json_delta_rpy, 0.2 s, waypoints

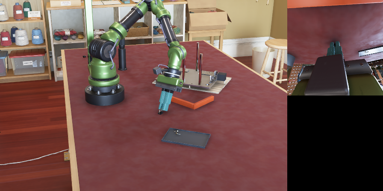R 207 -202 21, -32 -28 -90, 65 -76 0, 6. Camera -162 -1522 617, 20 91 -37, 98 -22 -1

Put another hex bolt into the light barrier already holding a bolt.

{"arm": {"position": {"x": 1.1, "y": 1.1, "z": 0.0}}}
